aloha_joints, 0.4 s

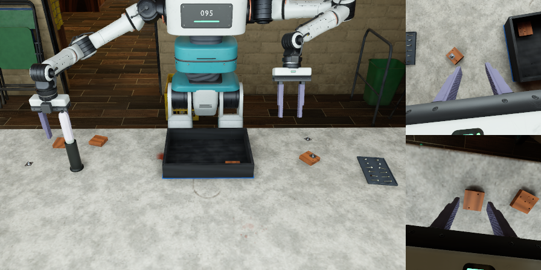R joints 27 62 -16 73 -118 95 -7, 429 -570 44, 0 0 -100, 3 100 0, 68. L joints 113 70 -122 127 67 -64 -117, 459 299 150, 43 0 -90, 0 -100 0, 58. Torso joints 350. Base. Camera 1538 -31 781, -83 1 -56, 1 100 0
[1.972, 1.229, -2.136, 2.224, 1.165, -1.113, -2.049, 0.46, 0.470, 1.077, -0.279, 1.266, -2.057, 1.656, -0.114, 0.53, 0.350, 0.000, 0.000, 0.000]

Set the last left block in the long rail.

[1.972, 1.228, -2.135, 2.224, 1.166, -1.113, -2.049, 0.46, 0.462, 1.070, -0.283, 1.256, -2.062, 1.637, -0.118, 0.53, 0.350, 0.000, 0.000, 0.000]
